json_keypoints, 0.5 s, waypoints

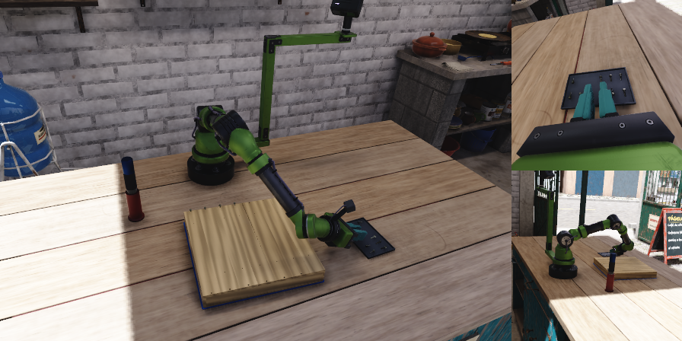R 488 290 39, -8 89 -45, 100 9 0, 14. Camera 1088 -319 751, -76 35 -55, 39 92 5
{"arm": {"points": [497.8, 182.9, 92.6, 471.1, 288.2, 38.9, 505.0, 291.3, 38.9]}}

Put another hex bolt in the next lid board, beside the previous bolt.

{"arm": {"points": [525.5, 194.6, 82.7, 498.9, 300.0, 29.0, 532.8, 303.1, 29.0]}}
